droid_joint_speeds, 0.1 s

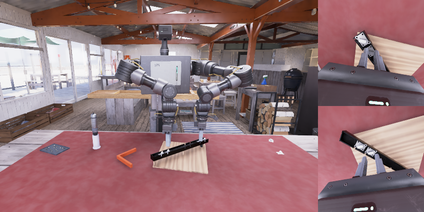R joints 91 3 -114 89 -66 1 105, 498 -40 106, 0 0 -100, -95 32 0, 23. L joints 86 25 -118 121 -65 -18 75, 389 182 71, 1 -1 -100, 95 -31 1, 17. Torso joints 767. Base. Camera 1359 -188 527, -96 11 -24, 11 99 0

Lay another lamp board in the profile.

[0.00, 0.00, 0.00, 0.00, 0.00, 0.00, 0.00, 0.79, 0.00, 0.00, 0.00, 0.00, 0.00, 0.00, 0.00, 0.70, 0.000, 0.000, 0.000, 0.00]
